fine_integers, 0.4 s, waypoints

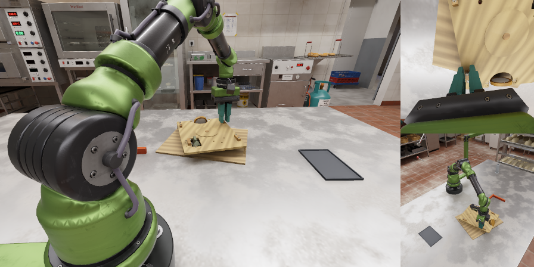R 501 -234 58, 0 0 -100, -21 98 0, 14. Camera -174 -122 314, 90 -2 -43, -3 -100 -1
50127,-23413,5752,3343,-31221,4,1393

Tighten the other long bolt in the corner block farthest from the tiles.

50359,-23814,5753,13064,-28555,-6,1398
